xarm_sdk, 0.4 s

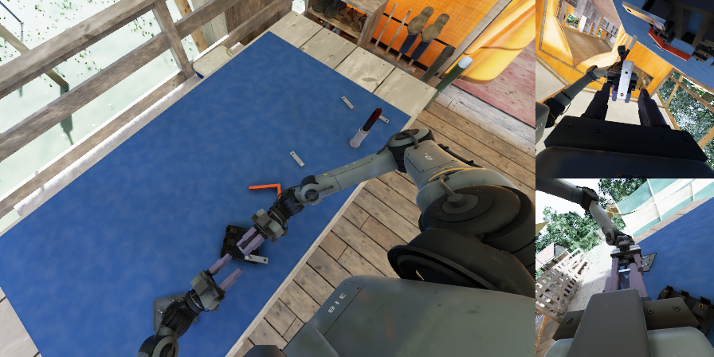R 278 -13 186, 0 100 0, 94 0 -35, 19. L 267 49 153, 0 -100 0, 94 0 -34, 50. Base. Head -43 69. Camera 201 -38 864, 26 -25 -93, -69 -73 0
right.set_servo_cartesian([278.1, -12.5, 186.0, -90.6, -69.7, 0.4])
right.set_gripper_position(175)
left.set_servo_cartesian([267.2, 48.8, 153.2, -90.6, 69.8, 179.6])
left.set_gripper_position(449)
base.move(0.0, 0.0, 0.0)
head.move(-43.5, 68.8)

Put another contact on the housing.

right.set_servo_cartesian([278.0, -12.7, 186.1, -90.7, -69.7, 0.5])
right.set_gripper_position(76)
left.set_servo_cartesian([267.4, 41.8, 153.1, -90.6, 69.8, 179.5])
left.set_gripper_position(340)
base.move(0.0, 0.1, 0.0)
